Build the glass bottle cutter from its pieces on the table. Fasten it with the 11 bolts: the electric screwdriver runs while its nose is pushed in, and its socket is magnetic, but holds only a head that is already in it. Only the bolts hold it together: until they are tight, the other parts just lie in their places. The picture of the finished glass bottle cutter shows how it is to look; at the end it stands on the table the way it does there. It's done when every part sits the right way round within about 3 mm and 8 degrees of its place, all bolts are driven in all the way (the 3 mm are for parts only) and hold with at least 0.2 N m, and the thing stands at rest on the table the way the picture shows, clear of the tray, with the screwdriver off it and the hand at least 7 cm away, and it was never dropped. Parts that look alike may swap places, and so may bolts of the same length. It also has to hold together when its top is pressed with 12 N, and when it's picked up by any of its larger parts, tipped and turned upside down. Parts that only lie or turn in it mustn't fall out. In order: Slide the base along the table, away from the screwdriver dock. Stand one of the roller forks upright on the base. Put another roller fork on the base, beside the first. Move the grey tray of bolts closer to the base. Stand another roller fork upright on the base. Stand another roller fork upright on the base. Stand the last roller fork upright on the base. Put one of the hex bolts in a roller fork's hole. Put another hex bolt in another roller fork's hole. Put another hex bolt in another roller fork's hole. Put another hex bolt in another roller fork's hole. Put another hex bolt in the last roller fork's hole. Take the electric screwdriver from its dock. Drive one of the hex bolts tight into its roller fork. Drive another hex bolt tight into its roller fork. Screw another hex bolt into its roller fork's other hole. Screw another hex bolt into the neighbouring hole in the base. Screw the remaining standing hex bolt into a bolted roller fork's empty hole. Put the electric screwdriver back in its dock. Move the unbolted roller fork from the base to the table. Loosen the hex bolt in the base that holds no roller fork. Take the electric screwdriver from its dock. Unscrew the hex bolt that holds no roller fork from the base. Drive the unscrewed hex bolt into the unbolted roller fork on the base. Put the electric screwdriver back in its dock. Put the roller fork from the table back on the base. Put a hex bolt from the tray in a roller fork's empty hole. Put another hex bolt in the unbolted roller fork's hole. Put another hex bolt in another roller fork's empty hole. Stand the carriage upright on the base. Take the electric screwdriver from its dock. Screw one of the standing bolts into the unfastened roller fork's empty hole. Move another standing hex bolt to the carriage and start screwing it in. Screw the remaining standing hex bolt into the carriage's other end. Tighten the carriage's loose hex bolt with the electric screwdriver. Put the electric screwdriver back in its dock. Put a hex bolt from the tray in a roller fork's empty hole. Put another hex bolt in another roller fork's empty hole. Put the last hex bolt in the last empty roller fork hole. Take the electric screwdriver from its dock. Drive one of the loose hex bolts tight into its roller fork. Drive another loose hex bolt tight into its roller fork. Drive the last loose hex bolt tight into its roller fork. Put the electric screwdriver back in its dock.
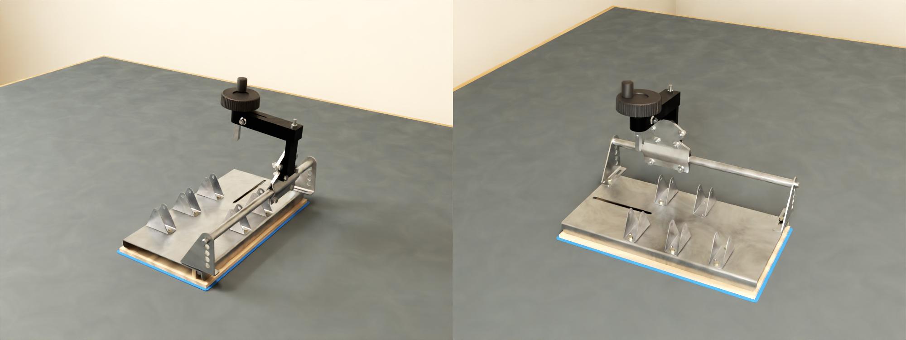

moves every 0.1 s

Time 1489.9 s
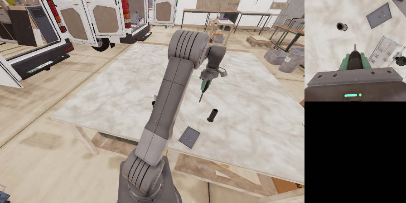C543 R587619407501600500410500455032e526533342

R464506515500480501500
R464507516501480500500
R463509517501480500500
R463510517500480500500
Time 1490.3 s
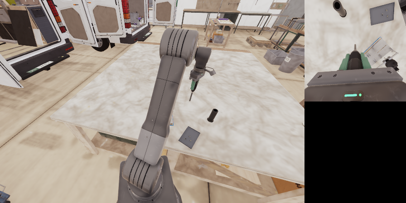C543 R570624416500600500430500428032e519533345

R465511517500479500500
R465511518500479500500
R464511520500480500500
R464513520501479500500
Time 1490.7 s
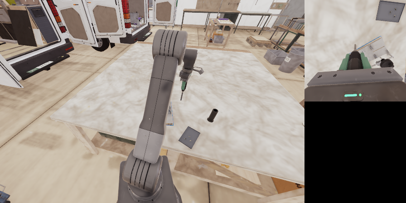C543 R555630424500600500455500411032e513534350

R465516519501479501500
R466518517500480501500
R468518515500480500500
R473516512501483500500
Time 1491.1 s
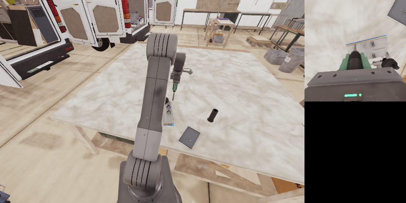C543 R541638432499600500484500401032e508538355

R479514509501487500500
R487509506500492500500
R493505503500496500500
R497502501
